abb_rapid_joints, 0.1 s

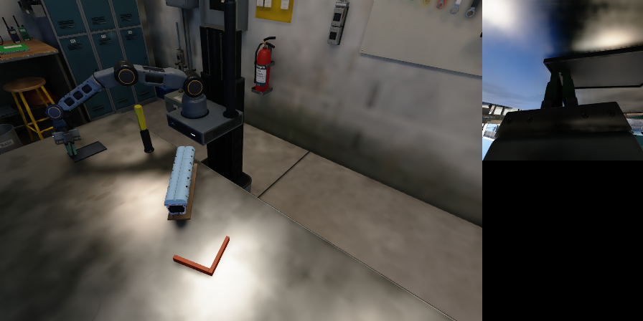R joints 23 66 53 24 62 -120, 655 -178 782, 17 32 -93, -98 10 -14, 6. Torso joints 430. Base. Camera 835 1017 1476, -60 -51 -62, -66 75 2
MoveAbsJ [23.0,66.2,52.7,24.4,62.0,-119.9], vmax, fine, tool0;
g_MoveTo 5.9;
Set_torso [430.0];
Set_base [0.0,0.0,0.0];

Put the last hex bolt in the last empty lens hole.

MoveAbsJ [22.9,65.4,53.2,24.4,62.1,-119.7], vmax, fine, tool0;
g_MoveTo 0.0;
Set_base [-0.1,0.0,0.0];
